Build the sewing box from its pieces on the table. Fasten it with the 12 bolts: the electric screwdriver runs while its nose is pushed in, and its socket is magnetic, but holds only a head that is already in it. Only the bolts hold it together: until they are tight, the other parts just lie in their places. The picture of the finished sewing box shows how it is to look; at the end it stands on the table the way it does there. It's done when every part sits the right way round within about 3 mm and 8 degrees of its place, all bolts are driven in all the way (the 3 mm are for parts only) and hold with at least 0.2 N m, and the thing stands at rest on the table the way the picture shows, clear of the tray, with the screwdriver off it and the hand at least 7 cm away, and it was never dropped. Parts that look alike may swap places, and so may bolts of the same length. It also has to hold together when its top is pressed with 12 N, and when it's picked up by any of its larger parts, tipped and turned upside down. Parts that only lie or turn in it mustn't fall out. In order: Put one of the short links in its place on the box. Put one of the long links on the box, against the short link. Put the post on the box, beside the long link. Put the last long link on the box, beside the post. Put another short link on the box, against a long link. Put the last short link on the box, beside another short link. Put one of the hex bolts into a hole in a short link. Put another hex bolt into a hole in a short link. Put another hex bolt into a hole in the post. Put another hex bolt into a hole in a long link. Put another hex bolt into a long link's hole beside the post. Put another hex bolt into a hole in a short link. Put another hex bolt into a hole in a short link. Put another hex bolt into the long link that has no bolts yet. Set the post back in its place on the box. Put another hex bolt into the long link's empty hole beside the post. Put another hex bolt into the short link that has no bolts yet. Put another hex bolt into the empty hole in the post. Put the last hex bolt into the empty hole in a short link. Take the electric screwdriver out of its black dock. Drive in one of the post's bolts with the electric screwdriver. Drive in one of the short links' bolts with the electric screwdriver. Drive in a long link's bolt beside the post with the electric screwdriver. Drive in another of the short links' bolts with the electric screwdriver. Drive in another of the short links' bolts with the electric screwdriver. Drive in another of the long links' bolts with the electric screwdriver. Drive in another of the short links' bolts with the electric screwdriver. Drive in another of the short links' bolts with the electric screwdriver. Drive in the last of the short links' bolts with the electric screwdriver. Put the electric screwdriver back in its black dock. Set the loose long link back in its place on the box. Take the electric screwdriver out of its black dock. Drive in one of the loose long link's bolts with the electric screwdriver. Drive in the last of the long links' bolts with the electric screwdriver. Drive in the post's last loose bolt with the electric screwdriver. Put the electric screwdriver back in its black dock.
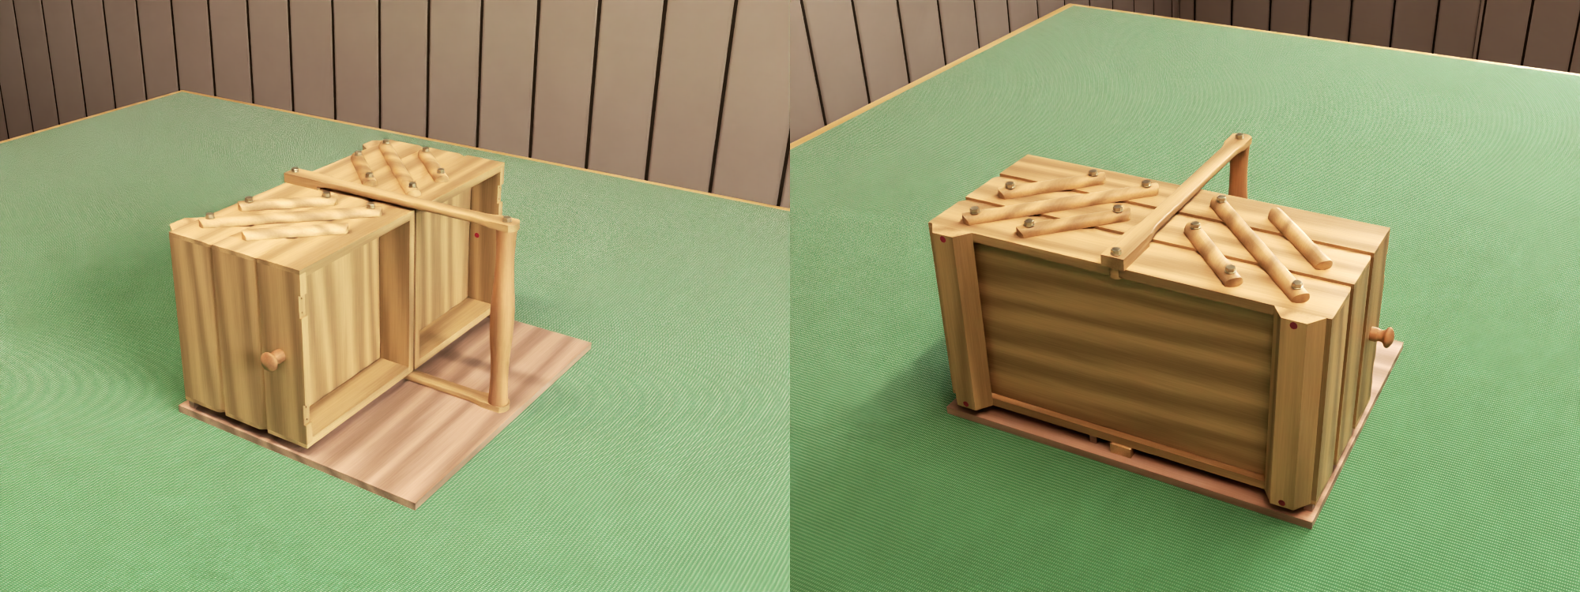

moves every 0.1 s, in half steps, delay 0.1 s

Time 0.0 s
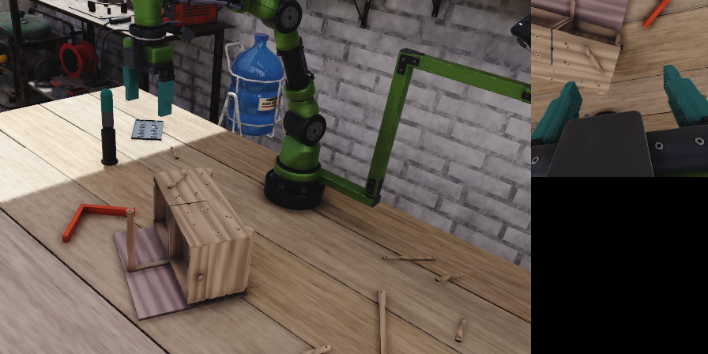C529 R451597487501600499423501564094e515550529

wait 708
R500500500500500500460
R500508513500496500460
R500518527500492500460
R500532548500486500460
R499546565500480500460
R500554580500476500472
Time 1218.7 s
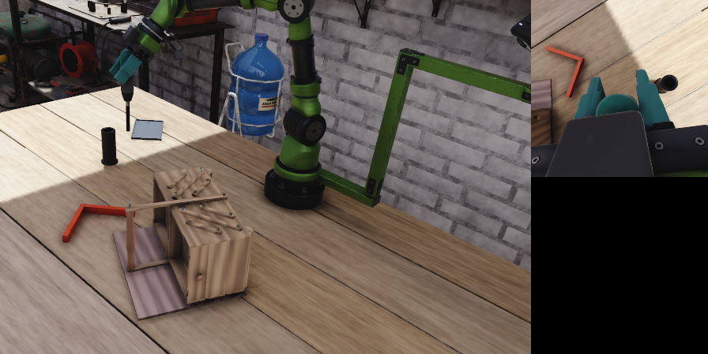C529 R421603543446578468450501587037e524546542

R572474427499484498500
R568474431500484500500
R570474428500486500500
R572474427500486500500e551508549
R575474426501484497500
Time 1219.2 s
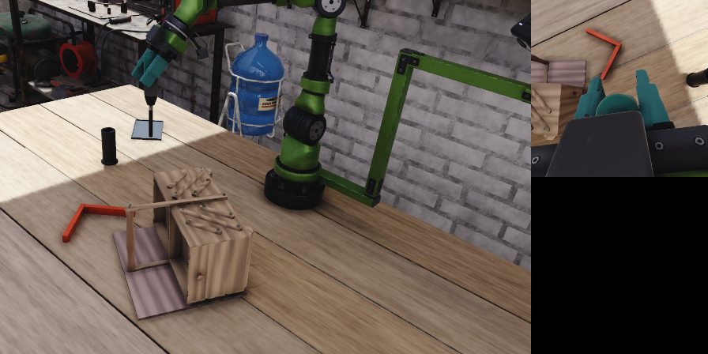C529 R440597524451578462439501580037e543544554

R578474428499484498500
R574476429500486500500
R572478429500486500500
R572478429500486500500
R574478429500486500500
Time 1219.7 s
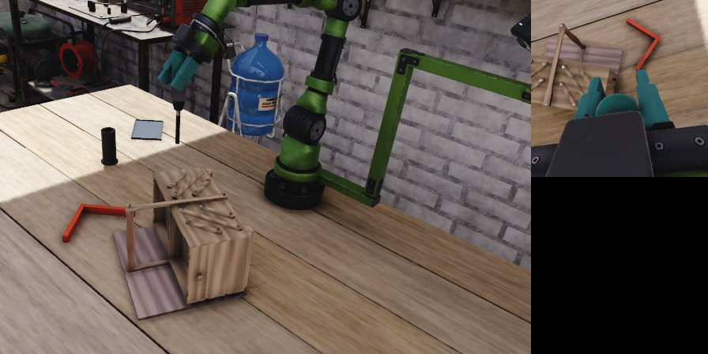C529 R460591505457579456429501571037e554547563

R570484434499486498500
R561490441499488498500
R545506457500490500500
R528524475500494500500
R512532490
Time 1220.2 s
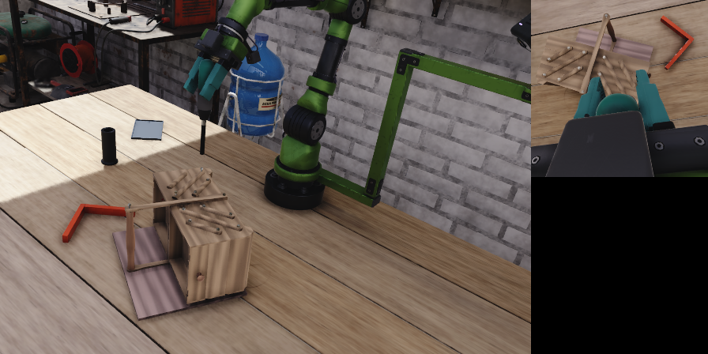C529 R475590490462579452422501563037e558548566

R503528497
R500516500
R498506501
hold
hold
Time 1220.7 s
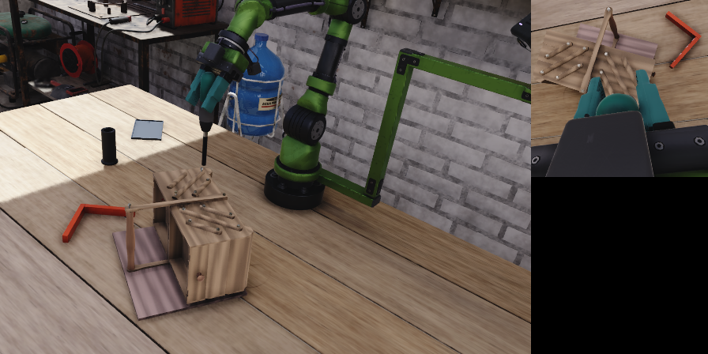C529 R476595489462579452422501563037e558549566

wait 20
R498502501
R496506499
R496506499
R498504501
R500504500
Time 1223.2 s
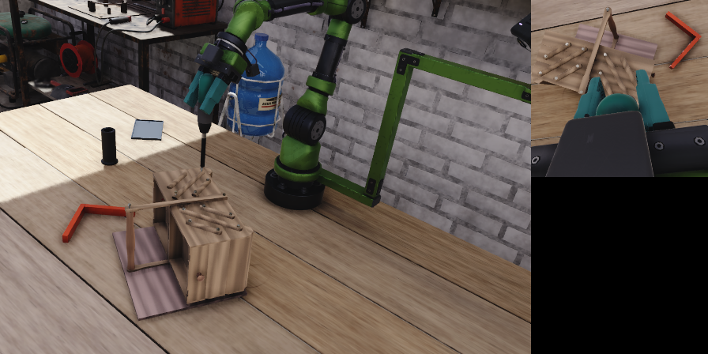C529 R475596489462579452422501563037e557548566

hold
hold
R501502502
hold
R500502500
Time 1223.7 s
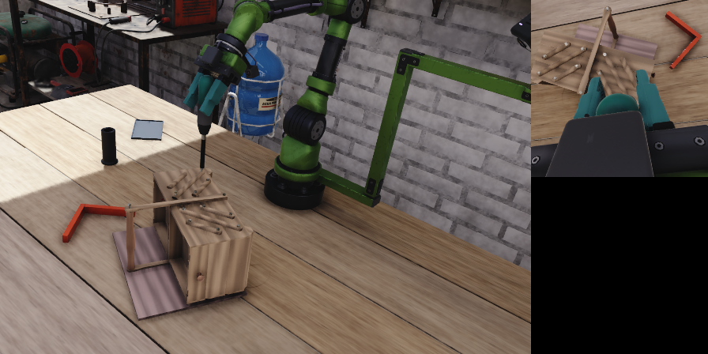C529 R475597489462579452422501563037e557548566

hold
hold
hold
hold
hold
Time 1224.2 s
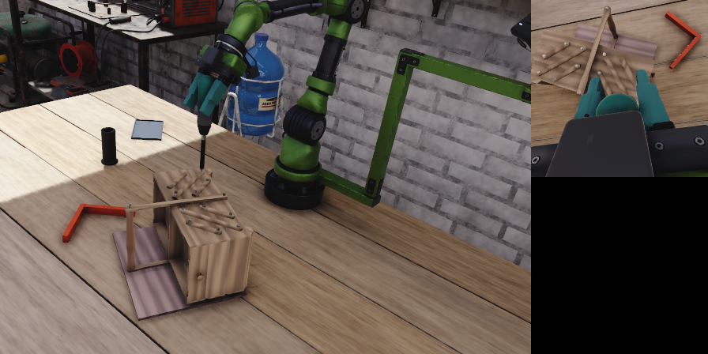C529 R475597489462579452422501563037e557548566

hold
hold
hold
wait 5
R500504500
R500506500
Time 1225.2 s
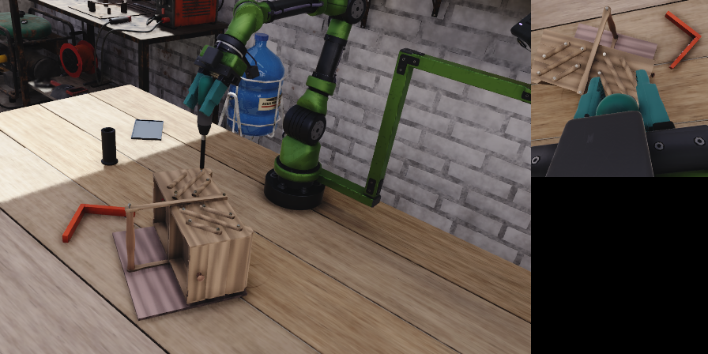C529 R475597489462579452422501563037e557548566

hold
R500506500
hold
R500506500
hold
